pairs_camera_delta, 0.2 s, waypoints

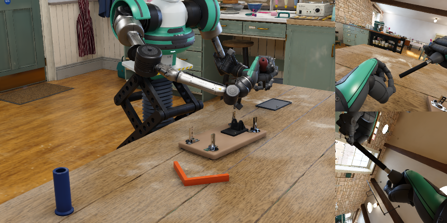R 410 -160 1634, 99 -12 -8, -6 -83 55, 0, tips 35 63 103, 20 37 70, 5 35 70, -9 31 66, -21 29 64. L 384 -85 1795, 13 77 -62, -96 26 12, 0, tips 18 -41 106, 19 -54 108, 7 -43 70, -10 -41 63, -22 -40 57. Base. Camera 594, -1 -95 -31

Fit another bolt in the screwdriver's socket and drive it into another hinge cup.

R: position x=-8 y=-10 z=-25 rotation rx=+0.3 ry=+0.1 rz=+0.6 thumb thumb_x=-1 thumb_y=+2 thumb_z=-1 index index_x=+1 index_y=+7 index_z=-13 middle middle_x=+0 middle_y=+8 middle_z=-13 ring ring_x=-1 ring_y=+9 ring_z=-15 little little_x=-1 little_y=+10 little_z=-16 | L: position x=+0 y=+0 z=+0 grip=+1 thumb thumb_x=+0 thumb_y=-2 thumb_z=-1 index index_x=+0 index_y=+2 index_z=-1 middle middle_x=+0 middle_y=+0 middle_z=-2 ring ring_x=+0 ring_y=+0 ring_z=-1 little little_x=+0 little_y=+0 little_z=-2 | base forward=+0 left=+0 turn_left=+0.0
